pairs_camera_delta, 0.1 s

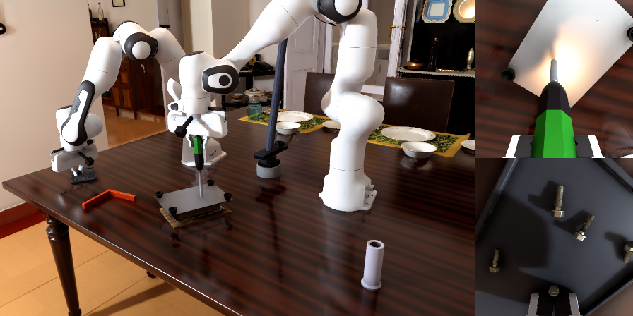R -678 61 1665, 3 94 35, -55 31 -78, 2. L -125 -45 1258, 2 94 33, -90 -13 41, 28. Camera 632, -2 -94 -35

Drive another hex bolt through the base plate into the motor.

R: position x=+0 y=+0 z=+0 grip=-2 | L: position x=+0 y=+2 z=+1 rotation rx=+0.0 ry=+0.0 rz=+0.1 grip=-28
